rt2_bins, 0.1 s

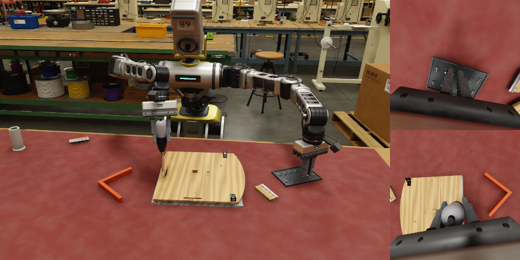R 620 -8 171, 41 12 -91, 26 -97 -1, 33. L 536 482 36, 0 0 -100, 52 -85 0, 10. Base. Camera 1515 219 628, -90 -12 -42, -13 99 0

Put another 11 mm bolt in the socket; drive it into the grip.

0 128 128 125 128 128 128 201 128 128 128 128 128 128 232 128 128 128
